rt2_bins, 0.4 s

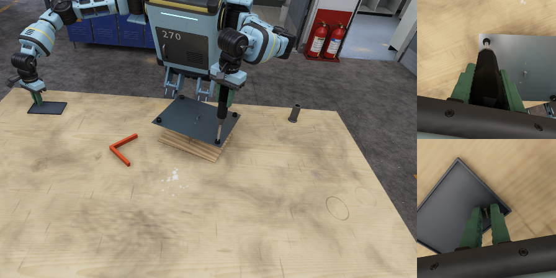R 491 -578 15, 0 0 -100, -24 -97 0, 13. L 576 310 303, 0 0 -100, -35 -94 0, 33. Base. Camera 1400 411 837, -75 -13 -65, -25 96 10

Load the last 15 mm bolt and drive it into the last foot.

0 128 128 128 128 128 128 224 128 128 125 128 128 128 255 128 128 128
